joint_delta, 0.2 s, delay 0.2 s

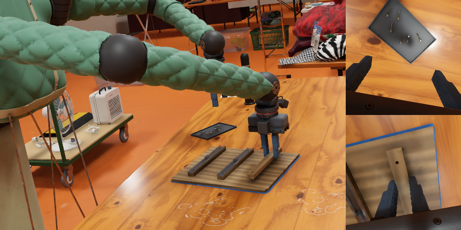R joints 79 6 -109 70 -94 68 -13, 825 151 36, 0 0 -100, 99 -17 0, 20. L joints 62 77 -85 120 73 -74 -135, 581 448 125, 0 0 -100, 1 100 0, 100. Torso joints 766. Camera 1190 -1274 635, -41 87 -29, 91 38 -15

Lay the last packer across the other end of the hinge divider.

R492497498486497494491480
